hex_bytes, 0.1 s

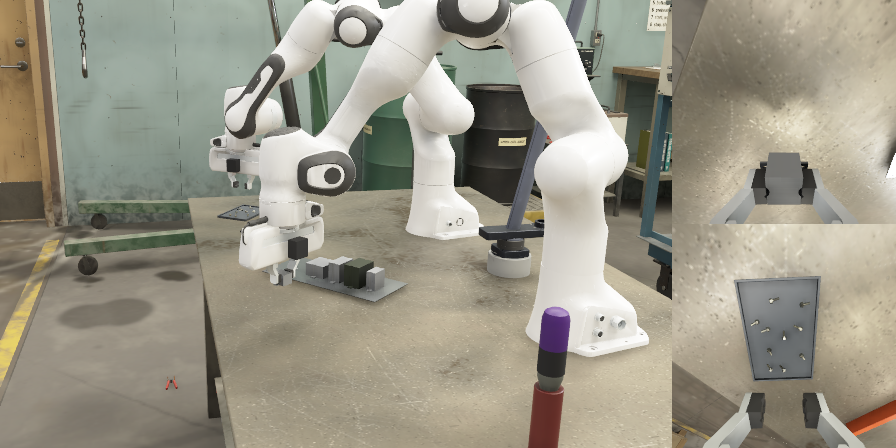R -270 490 2137, 1 100 0, 90 -1 -44, 30. L -97 496 1375, 0 100 0, 65 0 76, 24. Camera 1346, 0 27 96, 100 -1 0

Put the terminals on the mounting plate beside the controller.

8018008008008008009E78998EA7FD8018007EFFFF
